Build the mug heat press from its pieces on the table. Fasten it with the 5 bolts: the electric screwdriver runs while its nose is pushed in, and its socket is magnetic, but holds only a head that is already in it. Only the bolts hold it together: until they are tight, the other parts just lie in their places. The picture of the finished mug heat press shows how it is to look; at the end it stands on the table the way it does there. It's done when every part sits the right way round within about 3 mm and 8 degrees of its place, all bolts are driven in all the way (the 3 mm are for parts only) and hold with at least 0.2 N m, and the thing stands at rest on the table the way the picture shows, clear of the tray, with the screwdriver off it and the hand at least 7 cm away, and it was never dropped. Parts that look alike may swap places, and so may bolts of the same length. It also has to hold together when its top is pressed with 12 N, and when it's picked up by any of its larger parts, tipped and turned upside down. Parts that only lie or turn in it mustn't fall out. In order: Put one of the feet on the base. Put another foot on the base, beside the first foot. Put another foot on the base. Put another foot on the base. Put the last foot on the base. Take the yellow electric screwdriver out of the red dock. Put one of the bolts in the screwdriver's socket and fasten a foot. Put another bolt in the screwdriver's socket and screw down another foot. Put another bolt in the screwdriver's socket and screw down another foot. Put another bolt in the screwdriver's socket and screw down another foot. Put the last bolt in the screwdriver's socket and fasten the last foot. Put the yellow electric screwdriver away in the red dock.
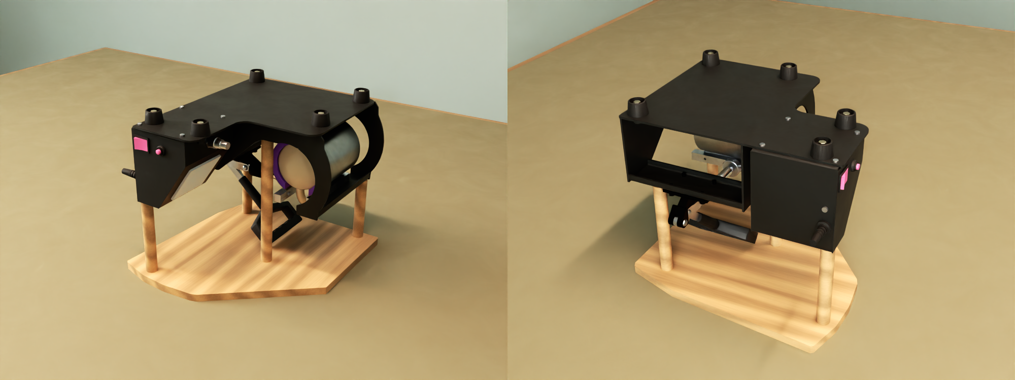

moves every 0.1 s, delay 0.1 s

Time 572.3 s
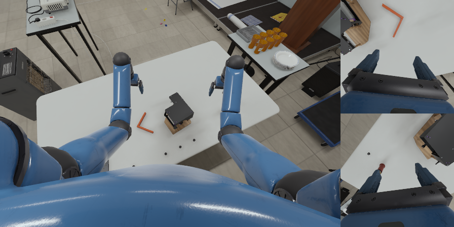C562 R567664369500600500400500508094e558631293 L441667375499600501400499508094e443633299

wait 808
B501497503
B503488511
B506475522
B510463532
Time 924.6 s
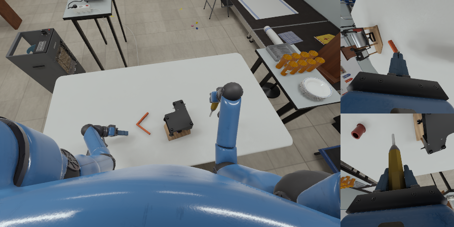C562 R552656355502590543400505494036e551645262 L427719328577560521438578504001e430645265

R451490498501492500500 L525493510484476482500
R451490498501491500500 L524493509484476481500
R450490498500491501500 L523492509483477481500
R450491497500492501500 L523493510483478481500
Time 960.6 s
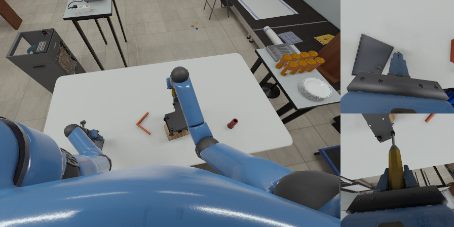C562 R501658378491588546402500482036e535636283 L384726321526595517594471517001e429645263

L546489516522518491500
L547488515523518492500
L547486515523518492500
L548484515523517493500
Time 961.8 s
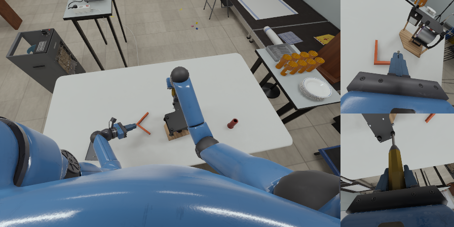C562 R501658378491588546402500482036e535636283 L444706338576541551560486421001e444648252

L526489506514508496500
L518493504509505498500
L510496503505503499500
L504499501
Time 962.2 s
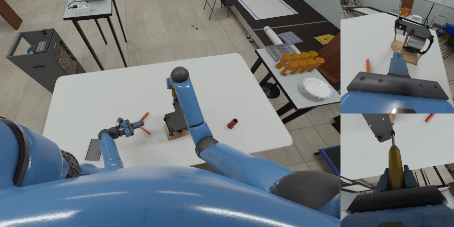C562 R501658378491588546402500482036e535636283 L454702339583529548550500414001e443648252

L501500501
hold
hold
hold
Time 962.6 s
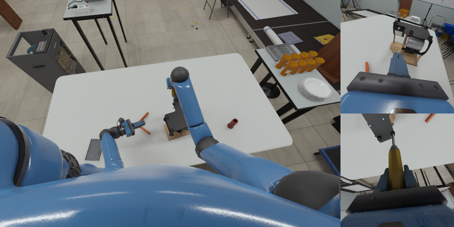C562 R501658378491588546402500482036e535636283 L455701340583528548550500413001e443648252

hold
hold
L500500501501500500500
hold
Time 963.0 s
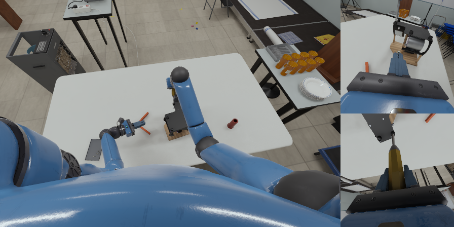C562 R501658378491588546402500482036e535636283 L455701340583528548550500413001e443648252

hold
hold
hold
hold
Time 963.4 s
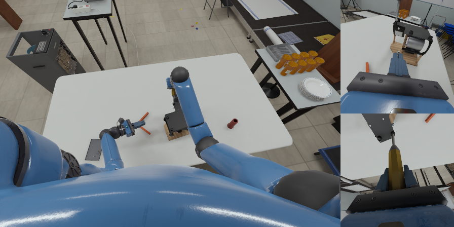C562 R501658378491588546402500482036e535636283 L455701340583528548550501413001e443648252

hold
hold
hold
hold
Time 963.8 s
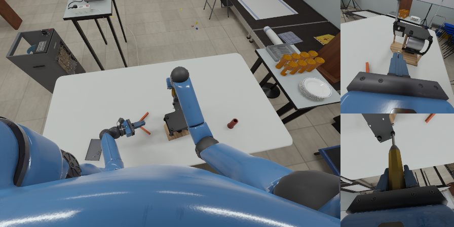C562 R501658378491588546402500482036e535636283 L455701340583528548550501413001e443648252

hold
hold
hold
hold
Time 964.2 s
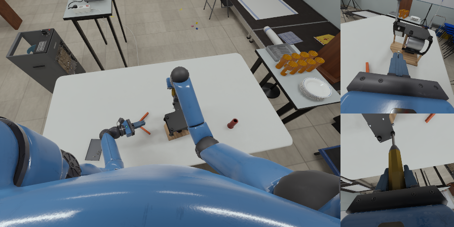C562 R501658378491588546402500482036e535636283 L455701340583528548550501413001e443648252

hold
hold
hold
hold
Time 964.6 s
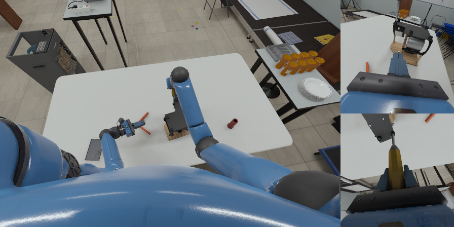C562 R501658378491588546402500482036e535636283 L455701340583528548550501413001e443648252

hold
hold
hold
hold
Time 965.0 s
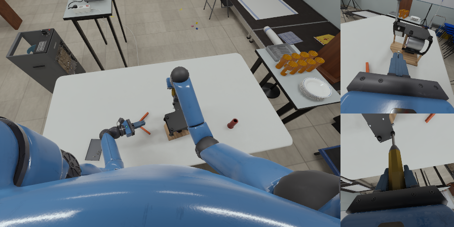C562 R501657378491588546402500482036e535636283 L455701340583528548550501413001e443648252

hold
hold
hold
hold
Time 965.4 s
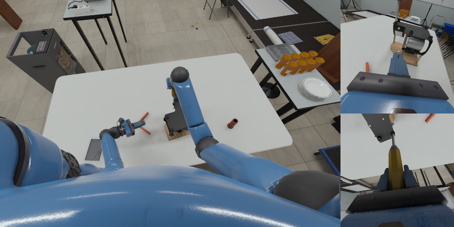C562 R501658378491588546402500482036e535636283 L455701340583528548550501413001e443648252

hold
hold
hold
hold
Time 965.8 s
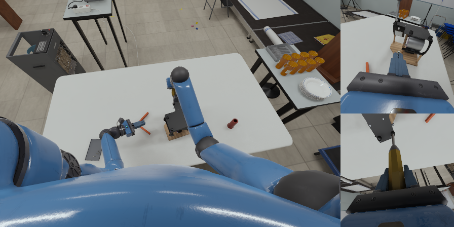C562 R501658378491588546402500482036e535636283 L455701340583528548550501413001e443648252

hold
hold
hold
R501508499
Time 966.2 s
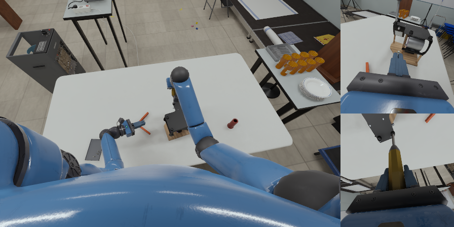C562 R501658378491588546402500482036e535636283 L455701340583528548550501413001e443648252

R501509499
hold
hold
hold
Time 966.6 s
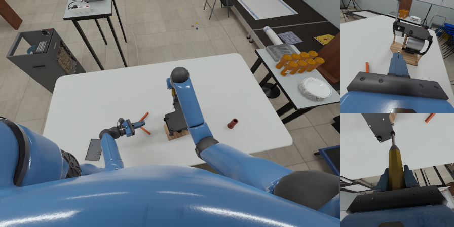C562 R501658378491588546402500482036e535636283 L455701340583528548550501413001e443648252

hold
hold
hold
hold
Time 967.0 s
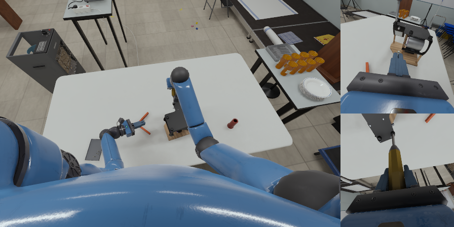C562 R501658378491588546402500482036e535636283 L455701340583528548550501413001e443648252

hold
hold
hold
hold
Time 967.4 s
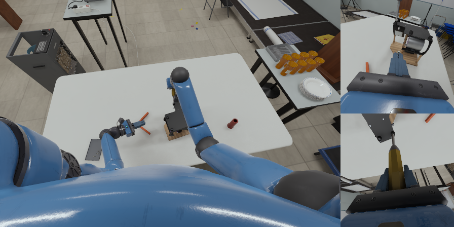C562 R501658378491588546402500482036e535636283 L455701340583528548550501413001e443648252

hold
hold
hold
hold
